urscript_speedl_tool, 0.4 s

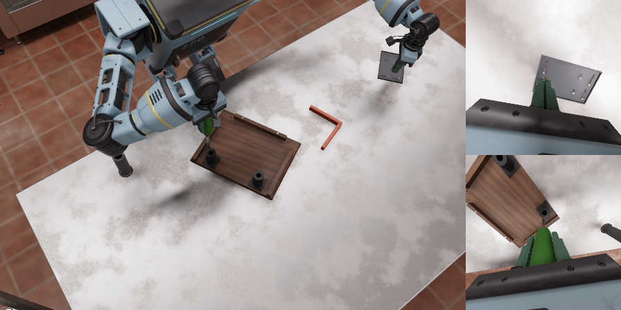R -69 999 654, -1 100 2, -81 0 -59, 33. L 625 1147 1008, -9 100 -1, 24 3 97, 2. Base. Camera 1961, 1 88 48, 100 -1 0

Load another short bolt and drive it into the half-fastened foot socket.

speedl(in_tool([0.000, 0.000, 0.000, 0.00, 0.00, 0.00]), a=5) # right
rq_move(255) # right
speedl(in_tool([0.192, -0.148, 0.007, 0.14, 0.57, -0.19]), a=5) # left
rq_move(254) # left
set_base([0.000, 0.000, 0.000])
